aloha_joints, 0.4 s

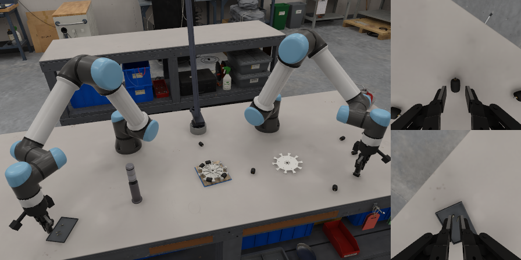R joints -41 26 99 126 90 4, 607 -718 75, 0 0 -100, -71 -71 -1, 13. L joints -39 21 111 132 90 -8, 571 656 58, 0 -1 -100, 51 -86 1, 36. Camera 1388 -263 958, -82 14 -56, 20 98 -4
[-0.675, 0.370, 1.931, 2.299, 1.568, -0.145, 0.42, -0.717, 0.460, 1.733, 2.194, 1.567, 0.071, 0.16]

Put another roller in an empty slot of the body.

[-0.677, 0.408, 1.958, 2.365, 1.568, -0.143, 0.42, -0.718, 0.460, 1.732, 2.194, 1.567, 0.071, 0.16]
